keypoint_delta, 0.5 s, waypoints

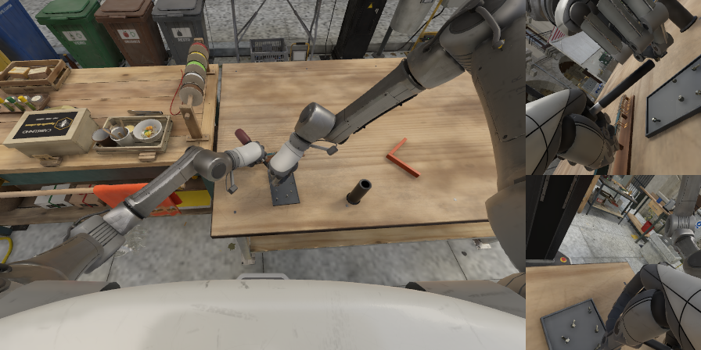R 62 614 355, -4 100 4, -77 0 -64, 0, tips 19 45 122, 20 56 124, 7 49 67, -11 47 60. L -10 648 465, 21 88 44, -82 40 -41, 0, tips 23 -69 112, 22 -45 68, 6 -44 69, -11 -41 63. Base. Head 0 58. Camera 684, 0 85 53, 100 0 0

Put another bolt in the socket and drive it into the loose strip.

R499481496507500495507500495t501504499i501496498m500499503r500499502 L500499500499500500500500500t501498498i500500500m499497497r500499499 B500500500
